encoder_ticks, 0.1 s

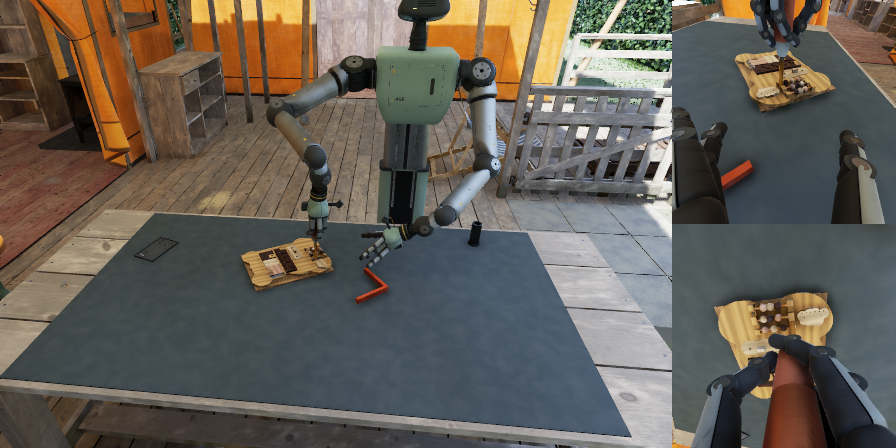R joints 63 53 -82 94 -83 -21 104, 472 -352 142, -4 -13 -99, 90 43 -9, 27, tips 0 -14 143, 23 -7 144, 0 31 148, -23 -3 144. L joints 31 11 -60 62 -43 10 102, 470 -165 88, 0 -91 -42, -100 0 0, 126, tips 0 76 145, 23 -102 130, 0 -74 147, -23 -102 129. Torso joints 870. Base. Camera 1807 -141 987, -85 -8 -52, -10 100 0
2761,2653,1110,3123,1105,1804,3235,27,0,-14,143,23,-7,144,0,31,148,-23,-3,144,2404,2178,1368,2757,1556,2166,3208,126,0,76,145,23,-102,130,0,-74,147,-23,-102,129,870,0,0,2048

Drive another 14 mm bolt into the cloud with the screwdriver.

2774,2666,1080,3131,1137,1816,3228,12,0,-12,143,23,-4,145,0,13,145,-23,2,146,2405,2178,1368,2757,1556,2165,3209,126,0,76,145,23,-103,128,0,-74,147,-23,-102,129,869,0,0,2048
